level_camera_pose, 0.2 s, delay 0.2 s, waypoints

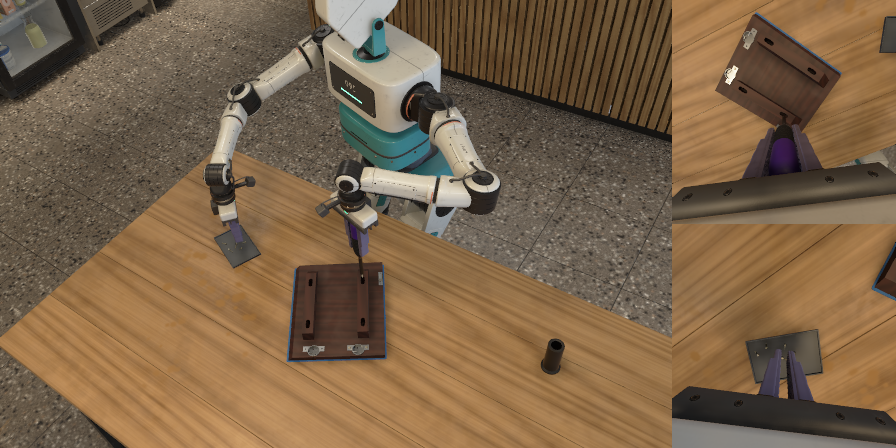R -449 1436 1295, 1 100 0, 22 0 -97, 11. L -71 1283 1089, 1 100 1, -63 0 78, 31. Base. Camera 1479, -8 74 67, 99 10 0
R388859574501600500522500403011 L482821522501600501437500578031 B500500500

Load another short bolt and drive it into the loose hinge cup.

R388862574501600500522500403011 L482823522500600501436500577024 B500500501
